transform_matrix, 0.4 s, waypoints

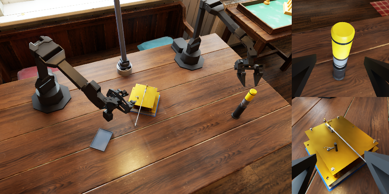R 325 -92 134, -28 78 -56, 94 34 0, 59. L 525 489 221, 72 -26 -64, -34 -94 0, 60. Camera 937 -359 1001, -54 31 -78, 42 91 7
right matrix: -0.193 0.940 -0.281 0.325 0.528 0.341 0.778 -0.092 0.827 0.002 -0.562 0.134; gripper: 0.059
left matrix: 0.603 -0.344 0.720 0.525 -0.225 -0.939 -0.260 0.489 0.765 -0.005 -0.644 0.221; gripper: 0.060

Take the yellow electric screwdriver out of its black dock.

right matrix: -0.195 0.940 -0.281 0.325 0.526 0.341 0.779 -0.092 0.828 0.004 -0.561 0.135
left matrix: 0.602 -0.342 0.722 0.533 -0.224 -0.940 -0.259 0.487 0.767 -0.006 -0.642 0.213
